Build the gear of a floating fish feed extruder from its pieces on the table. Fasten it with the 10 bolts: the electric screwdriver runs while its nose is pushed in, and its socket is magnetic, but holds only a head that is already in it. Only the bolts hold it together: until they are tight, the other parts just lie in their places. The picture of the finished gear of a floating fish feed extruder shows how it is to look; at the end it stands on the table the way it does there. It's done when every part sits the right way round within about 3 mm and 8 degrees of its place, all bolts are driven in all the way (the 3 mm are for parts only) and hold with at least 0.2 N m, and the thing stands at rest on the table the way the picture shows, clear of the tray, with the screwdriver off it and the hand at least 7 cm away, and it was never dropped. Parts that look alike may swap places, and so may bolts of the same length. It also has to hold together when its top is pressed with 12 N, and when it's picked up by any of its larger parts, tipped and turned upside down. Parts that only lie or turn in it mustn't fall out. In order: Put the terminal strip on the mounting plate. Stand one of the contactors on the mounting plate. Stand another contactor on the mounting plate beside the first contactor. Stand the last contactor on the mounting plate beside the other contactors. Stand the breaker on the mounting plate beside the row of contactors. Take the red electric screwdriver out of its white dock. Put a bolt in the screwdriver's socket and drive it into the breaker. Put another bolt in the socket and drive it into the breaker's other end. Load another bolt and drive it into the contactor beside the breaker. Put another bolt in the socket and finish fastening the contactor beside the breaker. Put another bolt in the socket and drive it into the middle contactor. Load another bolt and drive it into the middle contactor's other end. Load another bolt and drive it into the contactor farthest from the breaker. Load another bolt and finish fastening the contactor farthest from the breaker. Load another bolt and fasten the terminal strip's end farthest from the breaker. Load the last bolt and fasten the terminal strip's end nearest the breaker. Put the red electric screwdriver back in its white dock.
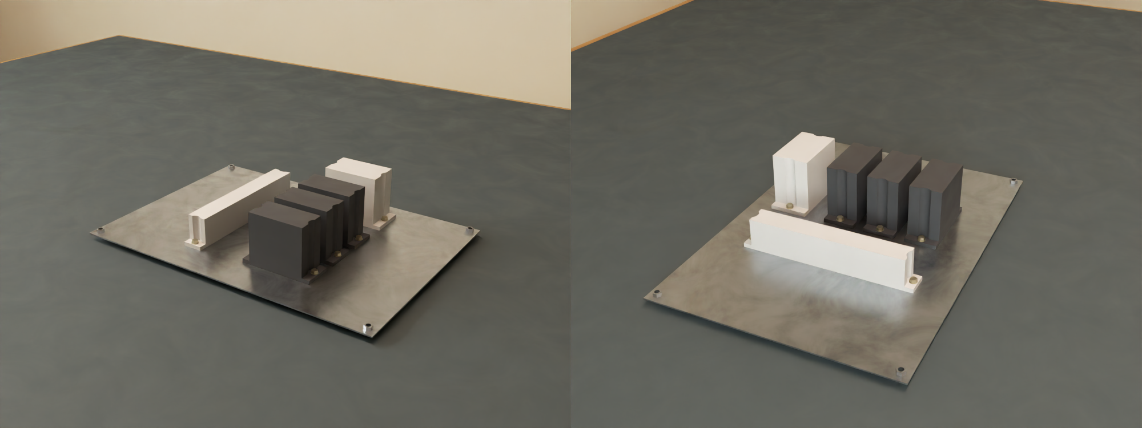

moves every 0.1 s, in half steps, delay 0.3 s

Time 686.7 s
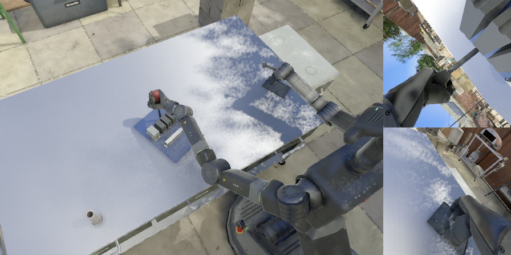C560 R632797505490599497539507592002t517534606i518560607m506543573r490540566l479539559e683763429 L456766442401515499498481402000t535437603i519464570m505465570r491470565l478471564e539757351

hold
hold
hold
hold
Lm500490487
hold
hold
Li502493485
hold
Ll500488483
hold
Lm499490487
hold
hold
Li501493485
hold
hold
hold
hold
Lm500490487l499489483
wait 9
Li500493485m501490487
hold
hold
hold
hold
hold
Li501493485m500490487
hold
Lr498489491
hold
hold
L504498495
L506500494
L507502492
L506502494m499490487
L505504493
L503502497
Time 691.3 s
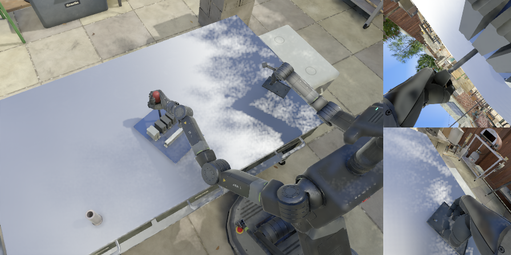C560 R632797505490599497539507592002t517534606i518560607m506543574r490540566l479539559e683763429 L456767441401515499498481402000t535437603i520464570m506465570r491470565l479471564e539758350

L503500499
L503500499
L501500498i502493485r499488491
L500500500
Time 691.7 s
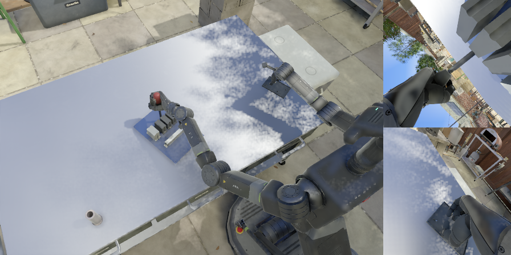C560 R632797505490599497539507592002t517534606i518560607m506543574r490540566l479539559e683763429 L457768441401515499498481402000t535437603i520464570m505465570r491470565l479471564e539759349

L500498500m500490487
L501494496
hold
L504496495
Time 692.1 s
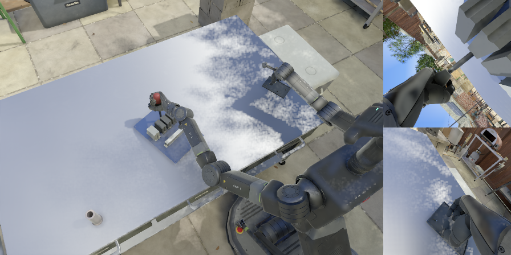C560 R632797505490599497539507592002t517534606i518560607m506543574r490540566l479539559e683763429 L457769441401515499498481402000t535437603i520464570m505465570r491470565l479471564e540759349

L504496499
L504496501i501493485
L501494503
L497494501m501490487
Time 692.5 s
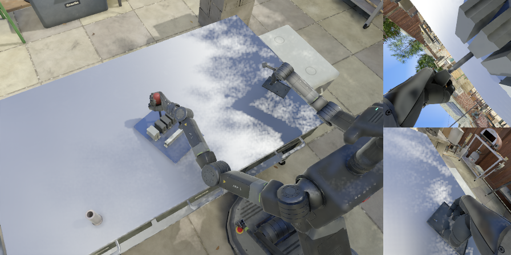C560 R632797505490599497539507592002t517534606i518560607m506543574r490540566l479539559e683763429 L457769440401515499498481402000t535437603i520464570m505465570r491469565l479471564e540759349

L496496499
L498498495
L503496492
L505496493
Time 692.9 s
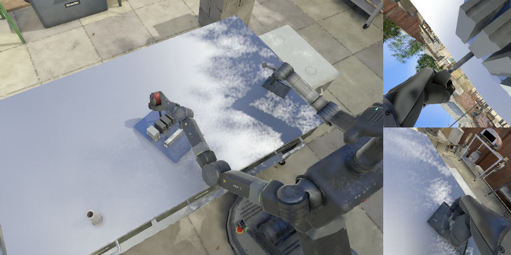C560 R632797505490599497539507592002t517534606i518560607m506543574r490540566l479539559e683763429 L457768441401515499498481402000t535437603i520464570m505465570r491470565l479471564e540759350

L505496498
L506496502m500490487
L505496504
L501496504500500500500
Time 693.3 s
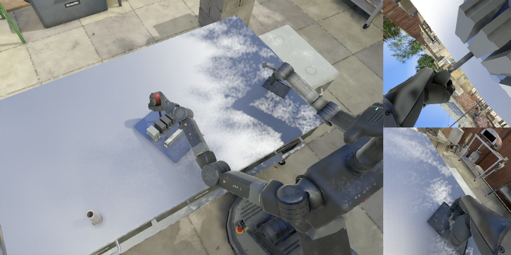C560 R632797505490599497539507592002t517534606i518560607m506543574r490540566l479539559e683763429 L457769440401515500498481402000t535437603i520464570m506465570r491470565l479471564e539759349

L500496500
L501496496
Lm499490487
hold
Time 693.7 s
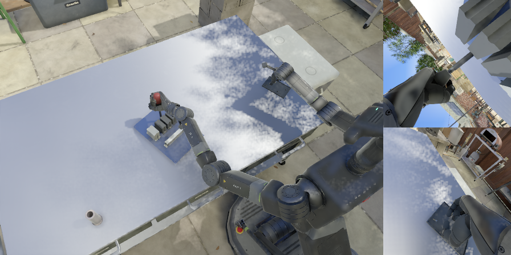C560 R632797505490599497539507592002t517534606i518560607m506543574r490540566l479539559e683763429 L457769441401514499498481402000t535437603i520464570m506465570r491470565l479471564e540759350

hold
hold
Li500493486
hold
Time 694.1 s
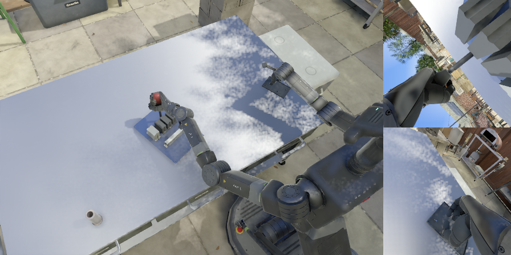C560 R632797505490599497539507592002t517534606i518560607m506543574r490540566l479539559e683763429 L457769441401515499498481402000t535437603i520464570m505465570r491469565l479471564e540759349

L503498499
L501502498
L501506498m500490487
L501508498i501493485
L501510498
L499512497
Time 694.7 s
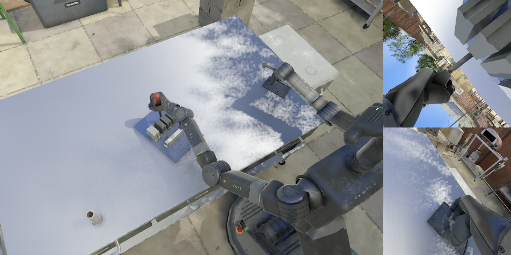C560 R632797505490599497539507592002t517534606i518560607m506543574r490540566l479539559e683763429 L457770441401515499498481402000t535437603i519464570m505465570r491469565l479471564e540759349

hold
hold
Lm501490487
L499508496
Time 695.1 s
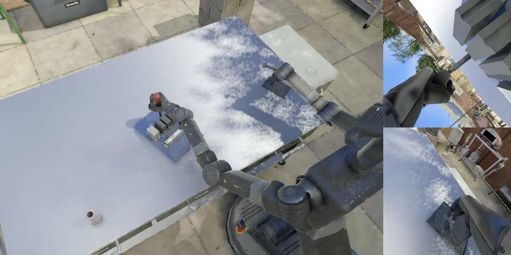C560 R632797505490599497539507592002t517534606i518560607m506543574r490540566l479539559e683763429 L457770441401515500497481402000t535437603i519464570m505465570r491470565l478471564e540759350

hold
L501510496
Li502493486
hold
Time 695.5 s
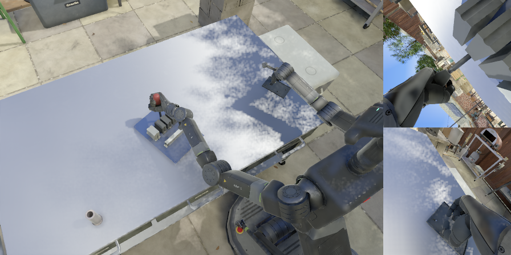C560 R632797505490599497539507592002t517534606i518560607m506543574r490540566l479539559e683763429 L457771441401516500497481402000t535437603i519464570m506465570r491470565l478471564e540759350

hold
Ll500488483
L501510496m500490487
hold
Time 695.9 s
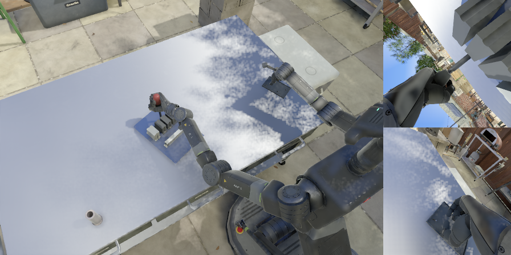C560 R632797505490599497539507592002t517534606i518560607m506543574r490540566l479539559e683763429 L457771441401516500497481402000t535437603i520464570m506465570r491470565l478471564e540759350

hold
hold
Lr498489491
Li501493486
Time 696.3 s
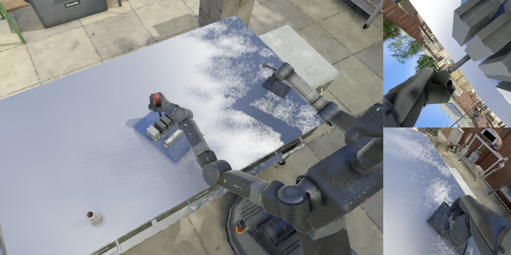C560 R632797505490599497539507592002t517534606i518560607m506543574r490540566l479539559e683763429 L457771441401516500497480402000t535437603i520464570m506465570r491470565l479471564e540759350

hold
Lm499490487
hold
hold
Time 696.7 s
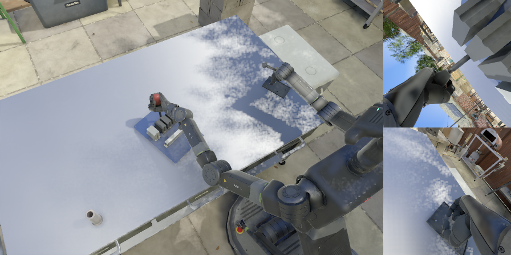C560 R632797505490599497539507592002t517534606i518560607m506543574r490540566l479539559e683763429 L457771441401516500497480402000t535437603i520464570m506465570r491470565l479471564e540759350

L501510496l499489483
hold
hold
hold
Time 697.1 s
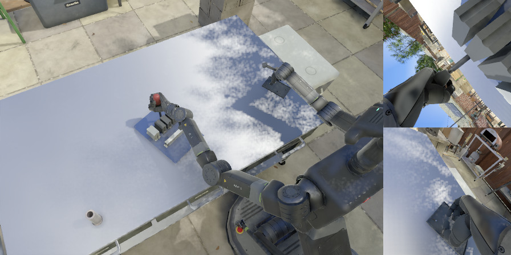C560 R632797505490599497539507592002t517534606i518560607m506543574r490540566l479539559e683763429 L457771441401516500497481402000t535437603i520464570m505465570r491470565l479471564e540759350

Lm500490487
Lr499488491
hold
hold
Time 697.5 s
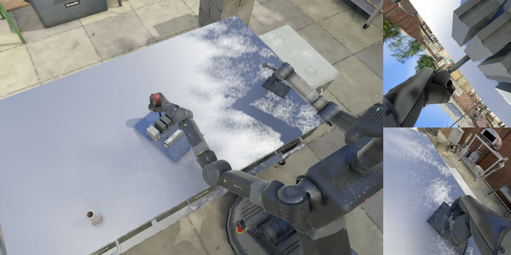C560 R632797505490599497539507592002t517534606i518560607m506543574r490540566l479539559e683763429 L457771441401516500497481402000t535437603i520464570m505465570r491470565l478471564e540759350

L501510496m501490487
hold
hold
hold
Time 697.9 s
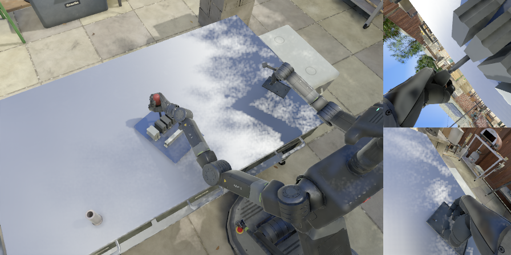C560 R632797505490599497539507592002t517534606i518560607m506543574r490540566l479539559e683763429 L457771441401516500497481402000t535437603i520464570m505465570r491470565l478471564e540759350

hold
hold
hold
hold
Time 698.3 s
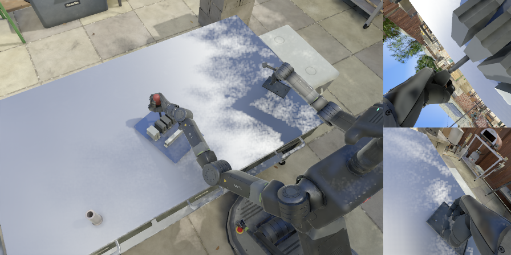C560 R632797505490599497539507592002t517534606i518560607m506543574r490540566l479539559e683763429 L457772441401516500497481402000t535437603i520464570m506465570r491470565l478471564e540759350

L501510496i500493485
Lm500490487
Lr499488491
hold
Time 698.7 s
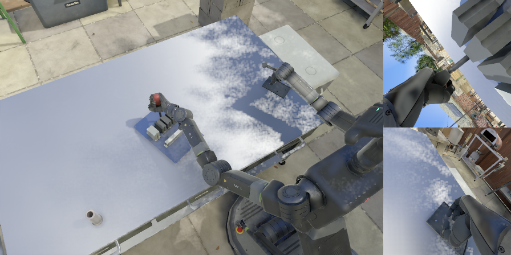C560 R632797505490599497539507592002t517534606i518560607m506543574r490540566l479539559e683763429 L457772441401516500497481402000t535437603i520464570m506465570r491470565l478471564e540759350

hold
hold
Li501493485
hold
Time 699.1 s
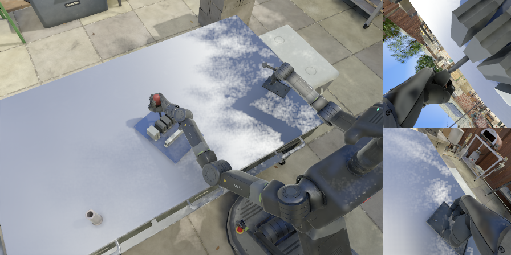C560 R632797505490599497539507592002t517534606i518560607m506543574r490540566l479539559e683763429 L457772441401516500497481402000t535437603i519464570m506465570r491470565l478471564e540759350

Ll500488483
hold
Lm499489487
hold
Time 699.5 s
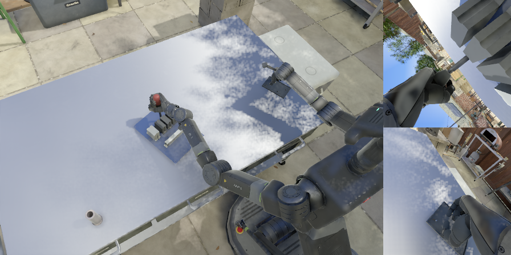C560 R632797505490599497539507592002t517534606i518560607m506543574r490540566l479539559e683763429 L457772441401516500497481402000t535437603i519464570m506465570r491470565l478471564e540759350

hold
hold
hold
hold
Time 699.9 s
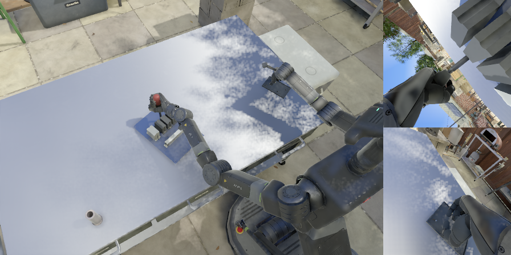C560 R632797505490599497539507592002t517534606i518560607m506543574r490540566l479539559e683763429 L457772441401516500497481402000t535437603i520464570m505465570r491470565l479471564e540759350

Li502493486
Lm500489487
hold
hold
hold
hold
hold
Ll499489483
Lm501490487
Li501493486
hold
hold
hold
hold
hold
Lm500489487
hold
hold
hold
hold
Lm499490487
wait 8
Lm500489487
hold
hold
hold
Ll500488483
hold
hold
Li500492486m501490487
hold
hold
hold
hold
Li501493486
Lm500490487
hold
hold
hold
hold
Ll499489483
Li502493486
hold
Lm499490487
hold
hold
hold
hold
hold
Li501493485
Lm500490487
hold
hold
hold
hold
hold
hold
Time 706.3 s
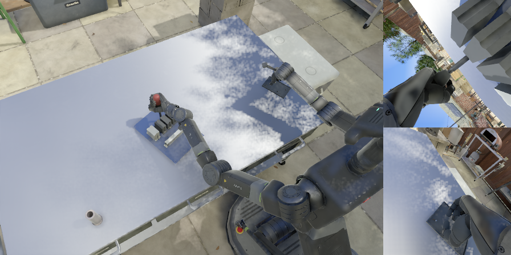C560 R632797505490599497539507592002t517534606i518560607m506543574r490540566l479539559e683763429 L457772441401516500497481402000t535437603i520464570m505465570r491470565l478471564e540759350

hold
Lm501490487
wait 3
Lr498489491
Rt500499500
R493510502504500499500 L501496496
R484526503510500497500t500498500i499502500 L501482498500498500500m500490487l500488483
R478536503513500494500 L495464502
R478536503513500494500i500501500 L490446505
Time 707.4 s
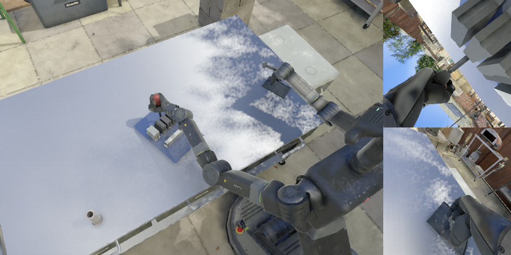C560 R632797505490599497539507592003t517534606i518560607m506543574r490540566l479539559e683763429 L457772441401516500497481402000t535437603i520464570m506465570r491470565l478471564e540759350

R487530502510500497500 L492426506
R494526498 L495424502
R501518498 L497426503m499490486
R501512498 L497436501501500498500
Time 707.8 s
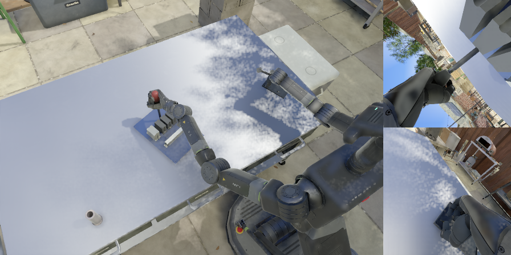C560 R628804507494600504539498592005t517532606i518562608m506543574r490540566l479539559e680765428 L455765442401516499498480402000t535437603i520464570m506465570r491470565l479471564e539757351

R501506498 L499460502
L500480500r499488491
hold
R503504499
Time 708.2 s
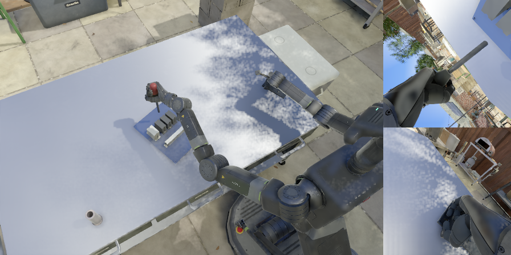C560 R627807507494600506539497592004t517533606i518562608m506543574r490540566l479539559e679766427 L454752443401516499498481402000t535437603i520464570m505465570r491470565l479471564e536751352

Rt501499502
hold
hold
Li500493485l499489483
Rt501498502 Lm500490487
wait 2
Li501493485
R503502499
Rt500504501i500495500
hold
Rt500504500i500495500
Ri500495500
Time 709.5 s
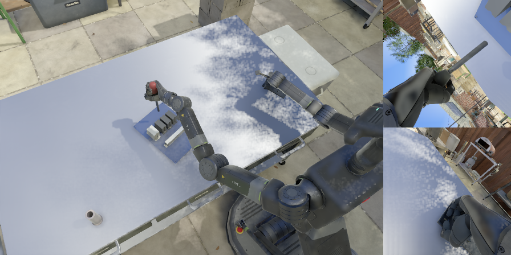C560 R627807507493600505539498592004t517533606i518562608m506543574r490540566l479539559e679766427 L454751443401516499498481402000t535437603i520464570m505465570r491470565l479471564e536750353

Ri500495500
Rt500501501i501495500
Rt500502501
Rt500503501
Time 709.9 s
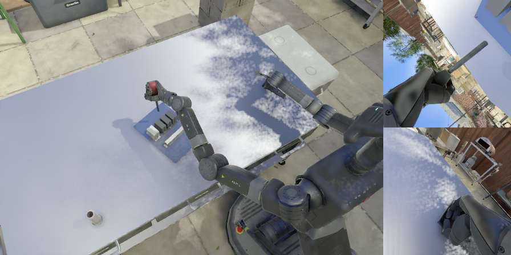C560 R627807507494600505539498592000t517538606i519556608m506543574r490540566l479539559e679766427 L454751443401516499498481402000t535437603i520464570m505465570r491470565l479471564e536750353

R503502499t500504500
Rt500501499i500497498r500500499
Rt501503497i501494496m500500497r500500497l500500498
hold
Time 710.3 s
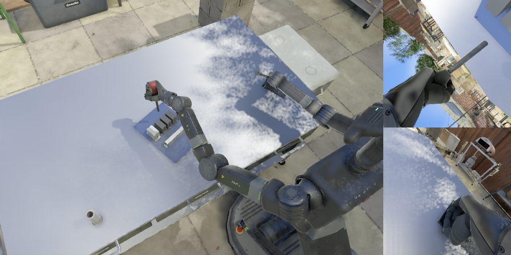C560 R627807507494600505539498592000t518539607i519552609m506543574r490540566l479539559e679766427 L454751443401516499498481402000t535437603i520464570m505465570r491470565l479471564e536750353

Rm500500497r500500497l501500497
R501502496t500504498m500500497r500500497 Li502493485
Rm500500497r500500497l501500498 Lm501490487
Rm500500497r500500497l500500498
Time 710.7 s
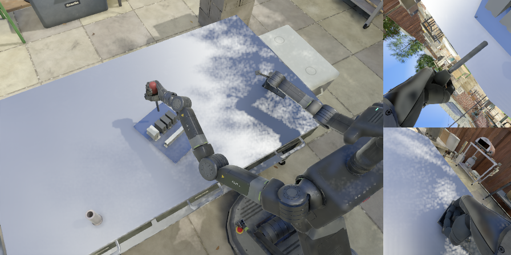C560 R627808507494600505539498592000t518539606i519552608m506543572r490540564l479539558e679766427 L454751443401516499498481402000t535437603i520464570m505465570r491470565l479471564e536750353

Rm500500497r500500497l500500498 Li501493485
Rm500500497l500500498
Rm500500497r500501498l500501498
Rm500500497l500501498e463528468 Lm500490487
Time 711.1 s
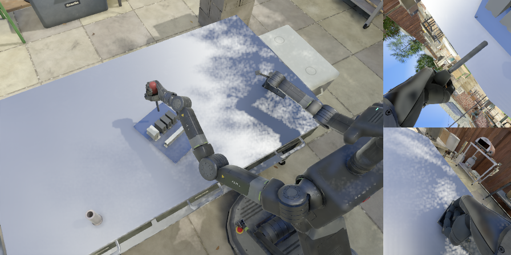C560 R627808507494600505539497592000t518539606i520552608m506543568r490540561l479539555e679766426 L454751443401516499498481402000t535437603i520464570m506465570r491470565l479471564e536750353

Rm500501498r499501498
R500494494500498500500r499501499l500501499
R498480493503494499500m500502499l500501499 L501496498
R493466485503482499500r500502499 Lm499490486
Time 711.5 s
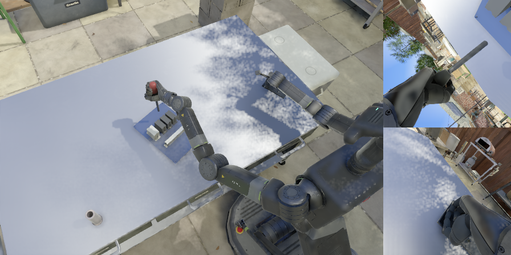C560 R627808507493600505539498592000t518539606i520552608m506543564r491540558l479540553e677768425 L454751443401516499498481402000t535437603i520464570m506465570r491470565l479471564e536750353

R485456471501466498500l500501499
R475456455499452496500 L503496497
R470456447499442496500
R465462441499438496500
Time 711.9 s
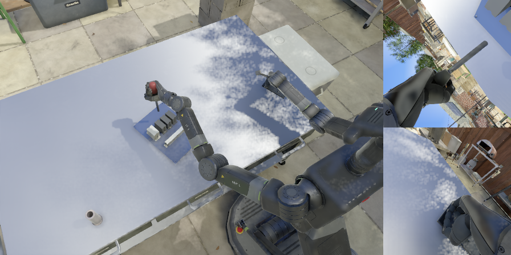C560 R626805506493600506534497594000t517539606i520552608m506545563r490541557l478541551e676770422 L454752443401516499498481402000t535437603i520464570m506465570r491470565l479471564e536750353

R466472439499438496500
R462482434499436497500e532504499
R462490434499438497500
R460494433501438498500
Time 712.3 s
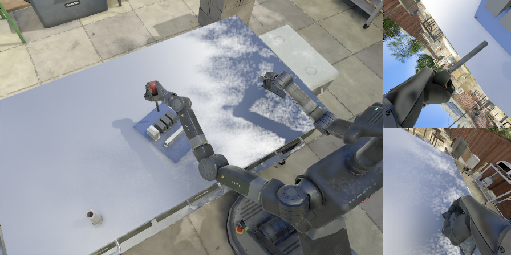C560 R621797496495600504499496600000t517539606i520552608m506545563r490543556l478542551e682773421 L454752443401516499498481402000t535437603i520464570m505465570r491470565l479471564e536750353

R462498434501438498500
R463498436503436499500
R467498442504438499500
R469498443506438500500t501504498
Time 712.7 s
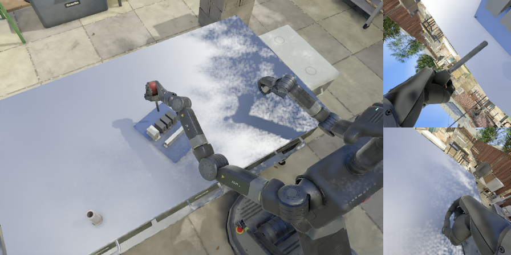C560 R613794484497600502457497590000t517539606i520552608m506545563r490543556l478542551e688774420 L454752443401516499498481402000t535437603i520464570m505465570r491470565l479471564e536750353

R472498448508438501500
R475496451510438501500 Lm500490487
R476496453511438504500
R476498453514440507500
